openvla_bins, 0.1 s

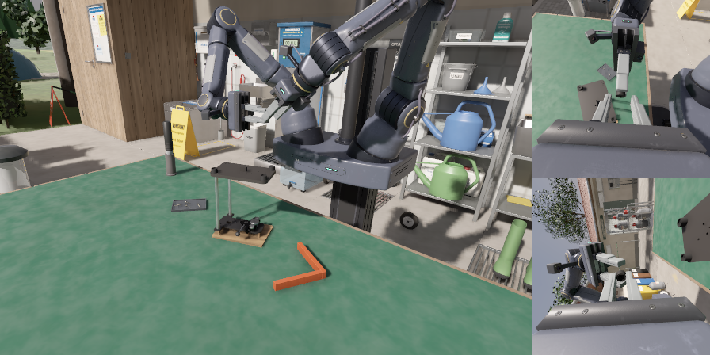R -7 -170 864, 75 26 -61, -2 93 37, 17. L 16 -166 845, -55 47 69, 66 -26 70, 34. Base. Camera 501, 3 -93 -37

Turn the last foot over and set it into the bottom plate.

125 128 130 131 127 131 1 130 125 124 128 128 128 80 128 128 128
